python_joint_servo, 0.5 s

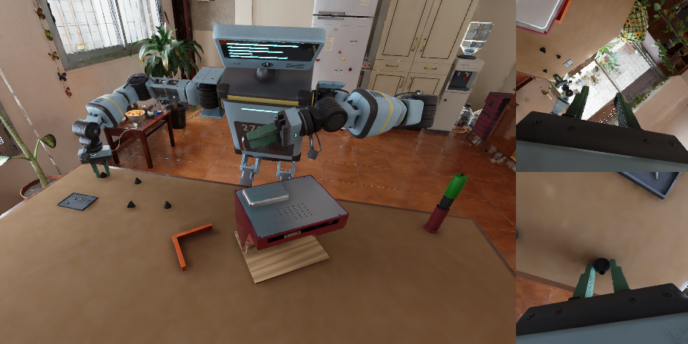R joints 108 98 -97 89 -88 71 -45, 336 -667 21, 0 0 -100, 57 -82 0, 28. L joints 141 49 -97 115 -64 19 116, 529 34 363, 35 -89 -30, 64 0 77, 46. Torso joints 357. Base. Camera 1099 147 649, -82 -14 -55, -19 98 3
right.servo_j([1.887, 1.714, -1.687, 1.545, -1.530, 1.242, -0.787])
right.gripper.move(0.028)
left.servo_j([2.459, 0.858, -1.700, 2.000, -1.119, 0.339, 2.018])
left.gripper.move(0.046)
torso.move(0.357)
base.move(0.000, 0.000, 0.000)

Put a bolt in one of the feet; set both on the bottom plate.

right.servo_j([1.999, 1.772, -1.514, 1.662, -1.423, 1.486, -0.719])
right.gripper.move(0.000)
left.servo_j([2.463, 0.858, -1.697, 1.999, -1.118, 0.342, 2.020])
torso.move(0.355)
